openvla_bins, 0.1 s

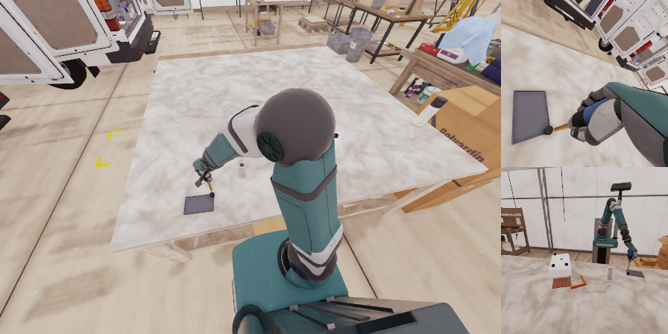R -196 43 740, 6 59 80, -74 -51 43, 28, tips 15 23 124, 24 66 125, 6 67 125. Base. Camera 800, 0 -59 -80

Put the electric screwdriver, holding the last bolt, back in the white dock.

136 116 127 128 132 133 35 128 128 128 128 128 128 128 128 128 128 128 128
